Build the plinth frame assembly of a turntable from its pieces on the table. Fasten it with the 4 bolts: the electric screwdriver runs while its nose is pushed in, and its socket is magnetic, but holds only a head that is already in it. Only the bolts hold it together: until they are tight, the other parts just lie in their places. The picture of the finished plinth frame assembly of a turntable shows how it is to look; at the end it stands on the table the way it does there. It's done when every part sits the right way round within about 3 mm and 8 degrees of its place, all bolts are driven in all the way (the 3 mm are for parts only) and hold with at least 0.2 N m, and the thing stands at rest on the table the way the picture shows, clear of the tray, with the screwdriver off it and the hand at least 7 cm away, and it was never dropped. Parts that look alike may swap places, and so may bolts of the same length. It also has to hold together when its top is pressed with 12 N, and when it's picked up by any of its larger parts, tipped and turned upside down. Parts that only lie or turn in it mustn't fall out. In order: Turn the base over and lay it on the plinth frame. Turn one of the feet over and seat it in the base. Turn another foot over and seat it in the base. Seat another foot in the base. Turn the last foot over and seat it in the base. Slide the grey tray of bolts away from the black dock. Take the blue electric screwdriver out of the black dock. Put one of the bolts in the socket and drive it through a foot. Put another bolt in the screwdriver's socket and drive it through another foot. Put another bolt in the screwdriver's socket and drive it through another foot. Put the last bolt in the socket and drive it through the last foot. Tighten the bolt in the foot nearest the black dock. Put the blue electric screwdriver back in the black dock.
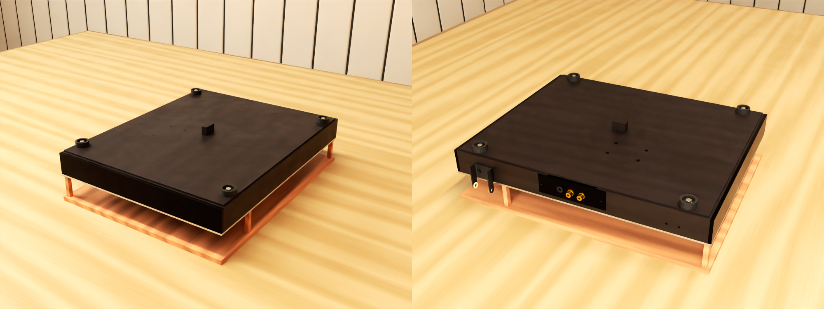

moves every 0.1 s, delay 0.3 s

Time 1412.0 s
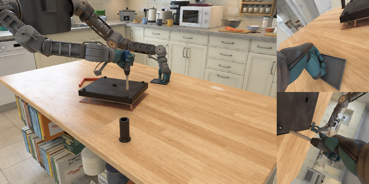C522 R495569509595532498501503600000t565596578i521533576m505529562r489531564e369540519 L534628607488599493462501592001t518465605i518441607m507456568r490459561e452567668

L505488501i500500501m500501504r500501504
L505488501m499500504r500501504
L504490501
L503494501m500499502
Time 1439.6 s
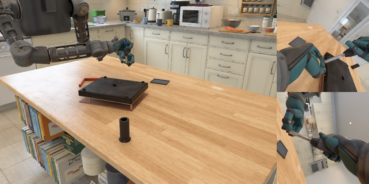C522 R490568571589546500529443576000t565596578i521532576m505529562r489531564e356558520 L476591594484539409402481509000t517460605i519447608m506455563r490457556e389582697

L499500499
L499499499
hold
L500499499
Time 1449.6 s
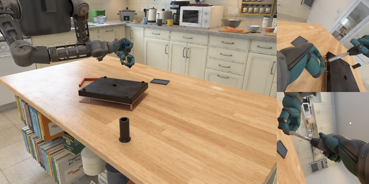C522 R490568571589545500529443576000t565596578i521532575m505529562r489531564e357557520 L476595596484539409402481509000t518459606i519447607m507456567r490459560e389581699

hold
hold
hold
hold
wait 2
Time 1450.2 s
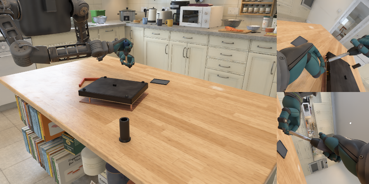C522 R490568571589545500529443576000t565596578i521532575m505529562r489531564e357557520 L476595596484539409402481509000t518459606i519447607m507456567r490459560e389581699

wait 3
R500500500499499500500 L503501501501500500500
R498500501498498500500 L507502502503500499500
R495499504496495499500 L516504503507501498500i500501500m500500501r500500501
R492497505494492497500 L524507504510501497500t500501500i500499500m500501503r500500503
R489497507492489496500 L532509505514501496500t499506501i499494500m500500505r500501505
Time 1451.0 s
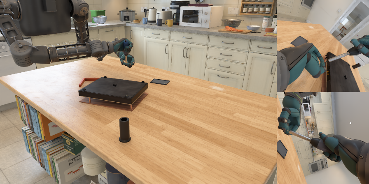C522 R490567571589545500529443577000t565596578i521532575m505529562r489531564e356558520 L476595596484539409402481509000t518459606i519447607m507456567r490459560e389581699

R486495508490487495500 L537511506517501496500t499504501i499495500m500500505
R484495509489486495500 L539511505518502496500t500509501i499492500m500500502
R483496508489486495500 L539511503519502495500t500505500i499497500m500500502r500500501
R481498509489486495500 L539512503519501495500t500507500i499493500
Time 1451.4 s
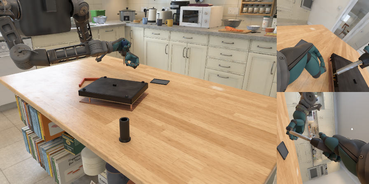C522 R487567573591542505519449584000t565596578i521532575m505529562r489531564e354563523 L485598598485551416402484507000t518461606i519445607m507457570r490459563e397582698

R479499510489486495500 L540512503519501495500t500503500i500498500
R479500510489486495500 L541512504519501495500t500505500i499494500
R479499510488486495500 L541512504519502495500t500502500i500499500
R477500510488486495500 L540513505519502495500t500504500i500496500
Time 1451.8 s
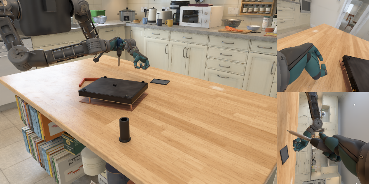C522 R479565578592536517498462593000t565596578i521532575m505529562r489531564e352564523 L501604601487572432401488506006t517468606i518438608m507457574r490460566e414581694

R476501511489486496500 L539513506519501495500
R475503511489486496500 L538513507518501495500
R474503510489486495500 L537514507518501495500
R476505509490487496500 L533513506516501495500
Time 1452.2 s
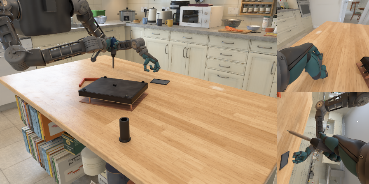C522 R470565582590532529477479595000t565596578i521532575m505529562r489531564e349563520 L518610603491588454400493506012t517473607i518434608m507457574r490460566e430577689

R480507508491489497500 L526513504513501496500
R486506506493492498500 L518512503509501498500
R491506503496495499500 L511509501505500499500
R495504501 L506505499503500499500
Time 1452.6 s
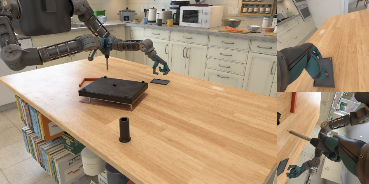C522 R460567587586532541458495591000t565596578i521532575m505529562r489531564e347561516 L533615607497597477400498507015t517475607i518432608m507457574r490460566e442573681

R498502501499499500500 L502502499
hold
R500499500
hold
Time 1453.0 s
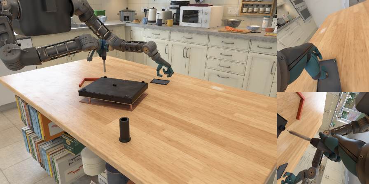C522 R455569589583532546451503587000t565596578i521532575m505529562r489531564e346561515 L538619608498599486400499507015t517475607i518432608m507457574r490460566e445572676

hold
hold
hold
hold
